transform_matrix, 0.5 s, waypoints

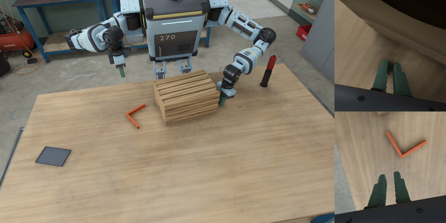R 398 -330 265, -1 0 -100, 99 16 -1, 16. L 460 205 14, 8 -19 -98, -93 -37 0, 12. Base. Camera 1331 -203 931, -68 7 -73, 15 99 -4
right matrix: -0.164 0.986 -0.008 0.398 0.986 0.164 0.000 -0.330 0.002 -0.008 -1.000 0.265; gripper: 0.016
left matrix: 0.361 -0.929 0.077 0.460 -0.910 -0.369 -0.191 0.205 0.206 -0.001 -0.979 0.014; gripper: 0.012
base: 0.000 0.000 0.000

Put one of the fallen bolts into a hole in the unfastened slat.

left matrix: 0.359 -0.930 0.077 0.460 -0.910 -0.368 -0.191 0.205 0.206 -0.002 -0.979 0.012; gripper: 0.000
